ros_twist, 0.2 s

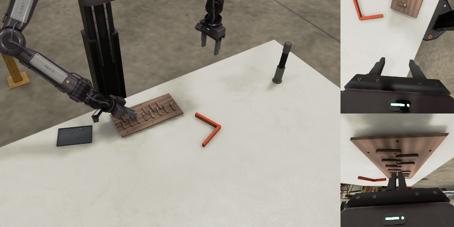R 395 -64 53, 9 72 -69, -100 5 -8, 6. L 390 329 253, 0 0 -100, -98 -17 0, 68. Base. Camera 1350 -430 1148, -59 34 -74, 50 86 0

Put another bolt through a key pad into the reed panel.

right_twist: {linear: {x: 0.001, y: 0.008, z: -0.035}, angular: {x: 0.00, y: 0.00, z: 0.00}}
right_gripper: {position: 0.000}
left_twist: {linear: {x: -0.002, y: -0.001, z: 0.001}, angular: {x: 0.00, y: 0.00, z: 0.00}}
left_gripper: {position: 0.068}
cmd_vel: {linear: {x: 0.000, y: 0.000}, angular: {z: 0.00}}
